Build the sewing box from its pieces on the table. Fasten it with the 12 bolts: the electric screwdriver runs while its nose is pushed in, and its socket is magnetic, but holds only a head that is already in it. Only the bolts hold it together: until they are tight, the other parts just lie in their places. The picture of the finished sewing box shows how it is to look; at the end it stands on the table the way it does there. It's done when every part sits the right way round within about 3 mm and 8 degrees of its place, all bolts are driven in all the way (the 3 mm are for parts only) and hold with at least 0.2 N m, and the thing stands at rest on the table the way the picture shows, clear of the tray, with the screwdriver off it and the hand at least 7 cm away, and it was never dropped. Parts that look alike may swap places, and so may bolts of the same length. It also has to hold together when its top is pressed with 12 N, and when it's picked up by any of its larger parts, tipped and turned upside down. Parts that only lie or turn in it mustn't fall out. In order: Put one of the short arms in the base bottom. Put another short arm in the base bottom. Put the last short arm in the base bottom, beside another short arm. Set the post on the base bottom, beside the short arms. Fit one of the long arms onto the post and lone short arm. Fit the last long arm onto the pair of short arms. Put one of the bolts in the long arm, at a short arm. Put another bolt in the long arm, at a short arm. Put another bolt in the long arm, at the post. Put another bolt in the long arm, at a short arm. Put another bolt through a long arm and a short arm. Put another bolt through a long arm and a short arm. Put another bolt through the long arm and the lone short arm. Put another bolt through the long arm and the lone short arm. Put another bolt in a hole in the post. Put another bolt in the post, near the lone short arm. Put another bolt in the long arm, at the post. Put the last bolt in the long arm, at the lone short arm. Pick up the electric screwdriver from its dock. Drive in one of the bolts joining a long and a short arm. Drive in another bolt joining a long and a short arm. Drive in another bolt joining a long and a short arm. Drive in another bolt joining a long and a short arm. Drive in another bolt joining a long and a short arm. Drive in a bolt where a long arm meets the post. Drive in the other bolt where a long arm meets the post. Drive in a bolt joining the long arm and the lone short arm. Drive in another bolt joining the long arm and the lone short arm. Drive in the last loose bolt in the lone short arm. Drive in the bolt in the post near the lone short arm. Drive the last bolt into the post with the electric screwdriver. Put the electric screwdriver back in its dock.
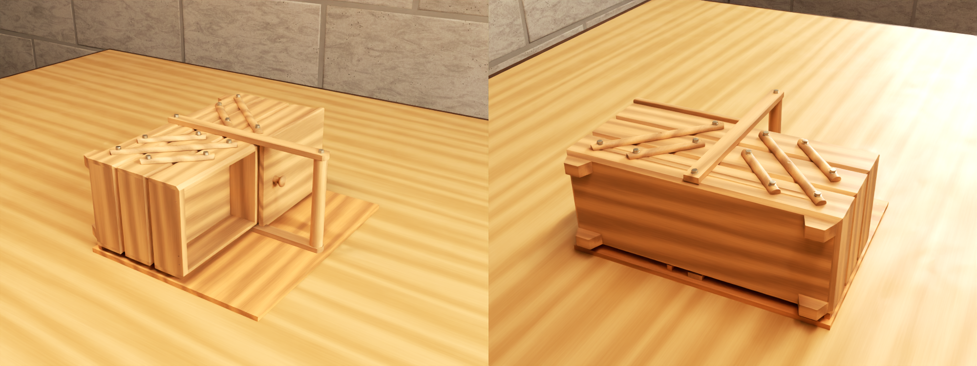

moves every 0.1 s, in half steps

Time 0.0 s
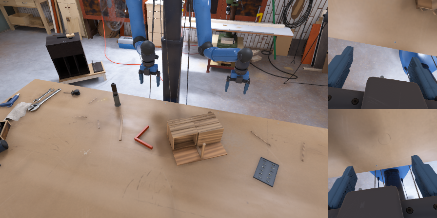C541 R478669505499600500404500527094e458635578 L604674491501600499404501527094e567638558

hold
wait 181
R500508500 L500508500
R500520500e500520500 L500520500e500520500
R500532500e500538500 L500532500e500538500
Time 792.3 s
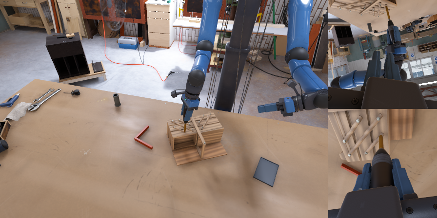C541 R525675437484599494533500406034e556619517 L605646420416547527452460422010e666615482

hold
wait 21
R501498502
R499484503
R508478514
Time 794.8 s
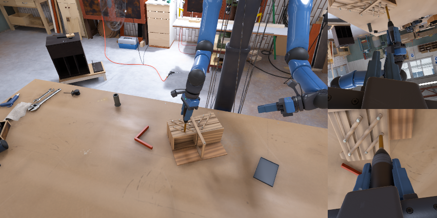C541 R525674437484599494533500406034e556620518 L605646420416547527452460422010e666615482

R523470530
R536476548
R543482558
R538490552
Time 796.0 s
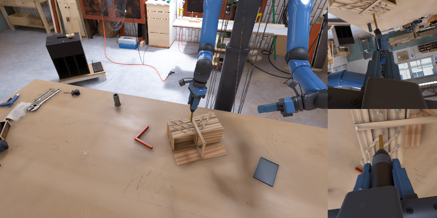C541 R535668452484599495533500406034e562629531 L605646420416547527452460422010e666615482

hold
hold
hold
hold
hold
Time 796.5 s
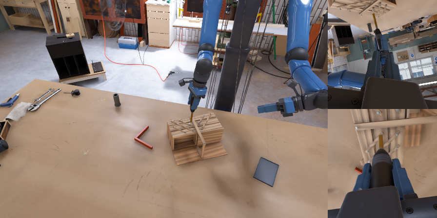C541 R535668451484599495533500406034e562629531 L605646420416547527452460422010e666615482

hold
hold
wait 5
R499500503498500501500
R498504505494500502500
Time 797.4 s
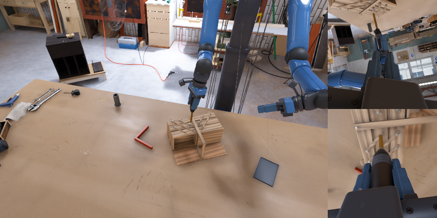C541 R535668452484598494533499406034e562629531 L605646420416547527452460422010e666615482

R495508509493500503500
R494510511492500501500
R496508506492500501500
R499508503
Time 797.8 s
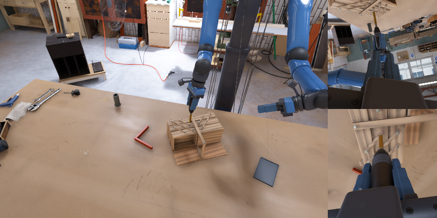C541 R534671453483598488533494406034e562631536 L605646420416547527452460422010e666615482

R500506500
R501504502
R500502500
hold
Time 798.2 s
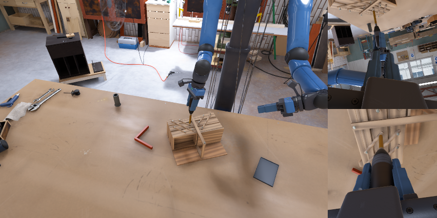C541 R534672453482598488533494406034e562631536 L605646420416547527452460422010e666615482

hold
R501502502
R500502500502500499500
R499502498504500499500
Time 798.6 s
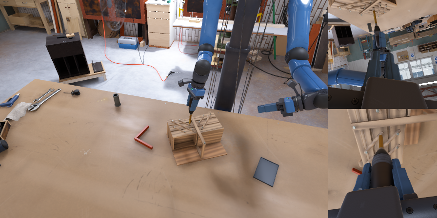C541 R534672453482598488533495406034e562631536 L605646420416547527452460422010e666615482

R499504496507500497500
R500504494507500497500
R500504494508500499500
R498504494507500497500
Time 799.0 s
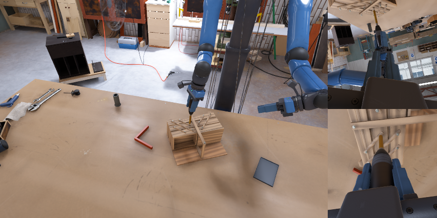C541 R534672451483598493533499406034e562629532 L605646420416547527452460422010e666615482

hold
R500506500
hold
R501506502502500499500
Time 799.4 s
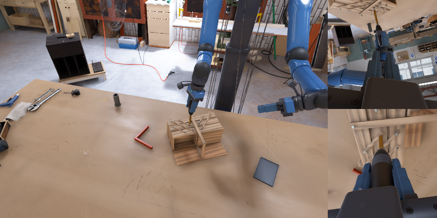C541 R533672451484599494533499406034e561629531 L605646420416547527452460422010e666615482

R499508503
hold
hold
hold
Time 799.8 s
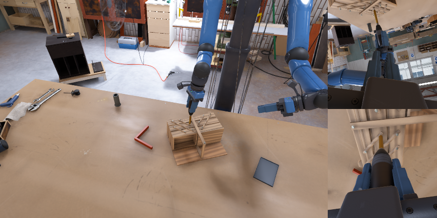C541 R533673450484599494533499406034e561628531 L605646420416547527452460422010e666615482

R501508504
hold
hold
hold
R500508504
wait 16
R500506504
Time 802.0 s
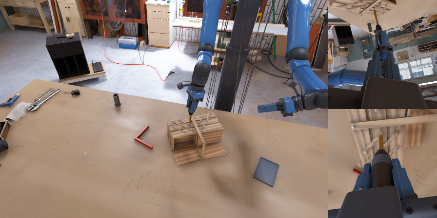C541 R533673451484599493533499406034e561629531 L605646420416547527452460422010e666615482

R500502504
R498500505
hold
hold
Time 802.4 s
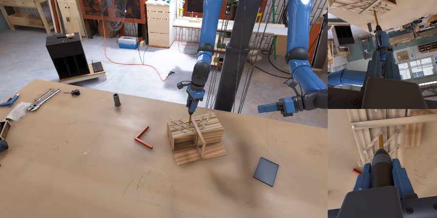C541 R533672451485599493533499406034e561629531 L605646420416547527452460422010e666615482

R500504504
R500506504
hold
R500506504
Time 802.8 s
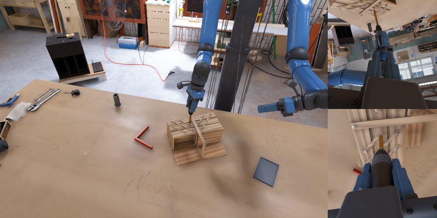C541 R533672451484599493533499406034e561629531 L605646420416547527452460422010e666615482

hold
R500508504
hold
R500508504
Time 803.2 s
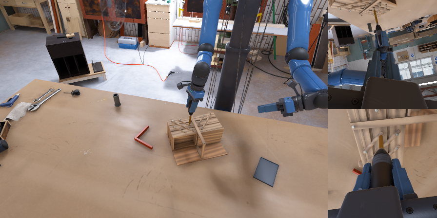C541 R533673451484599493533499406034e561629531 L605646420416547527452460422010e666615482

hold
R500508504
hold
hold
hold
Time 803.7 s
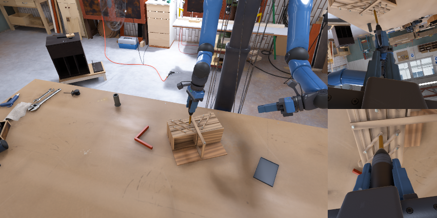C541 R533673451484599493533499406034e561629531 L605646420416547527452460422010e666615482

hold
hold
hold
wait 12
R500504504
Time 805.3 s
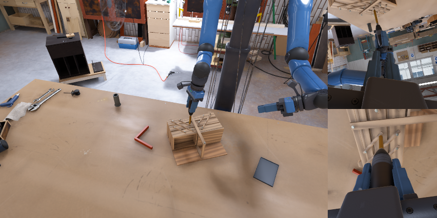C541 R533673451484599493533499406034e561629531 L605646420416547527452460422010e666615482

R500502506
R498502505
hold
R500504504
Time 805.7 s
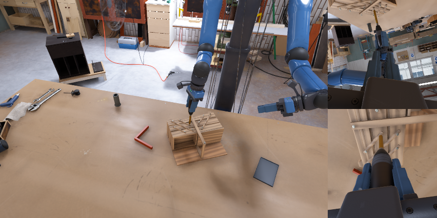C541 R533672451485599493533499406034e561629531 L605646420416547527452460422010e666615482

R500506504
hold
R500508504
hold
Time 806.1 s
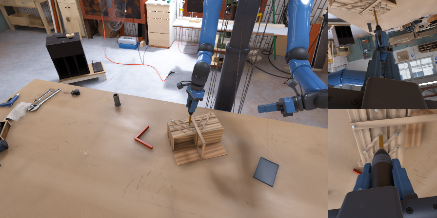C541 R533672451484599493533499406034e561629531 L605646420416547527452460422010e666615482

hold
hold
R501508502
hold
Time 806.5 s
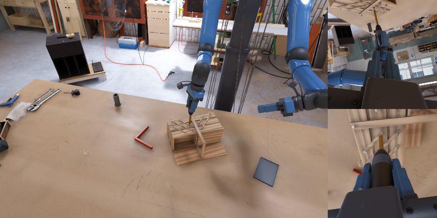C541 R533673451484599493533499406034e561629531 L605646420416547527452460422010e666615482

hold
hold
R500508504
hold
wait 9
